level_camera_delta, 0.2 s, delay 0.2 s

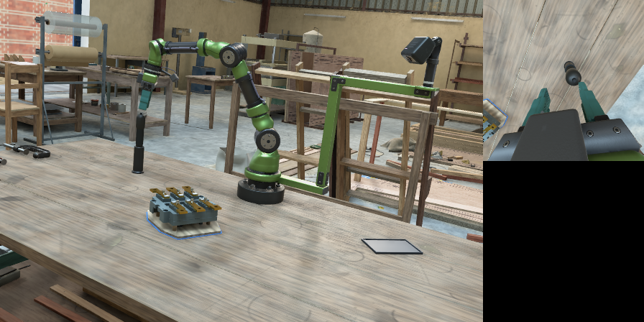R -341 263 1830, -17 98 -1, -7 0 100, 54. Camera 532, 2 23 97, 99 -10 0

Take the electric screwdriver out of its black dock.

R486513521500495510505
